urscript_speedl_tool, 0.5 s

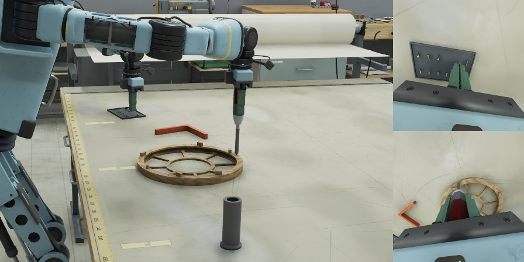R 135 453 1817, 0 100 0, 17 0 -99, 32. L -229 588 2333, 0 100 -1, 44 -1 -90, 2. Base. Camera 620, 1 28 96, 100 -2 0

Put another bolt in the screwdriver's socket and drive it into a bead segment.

speedl(in_tool([0.000, -0.001, 0.006, 0.00, 0.00, 0.00]), a=5) # right
rq_move(255) # right
speedl(in_tool([0.010, 0.094, -0.076, -0.41, -0.03, 0.52]), a=5) # left
rq_move(254) # left
set_base([0.000, 0.000, 0.000])
